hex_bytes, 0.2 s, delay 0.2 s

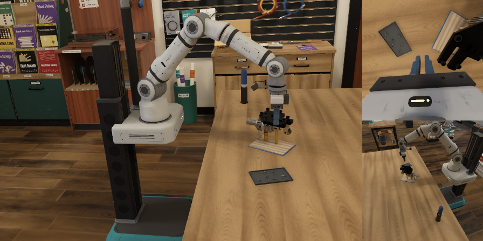R 344 576 1345, 0 100 0, 24 0 97, 11. Base. Camera 758, -3 38 93, 100 7 0

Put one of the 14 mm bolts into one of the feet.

7C26B89D37F77F8ABEE6B800800800
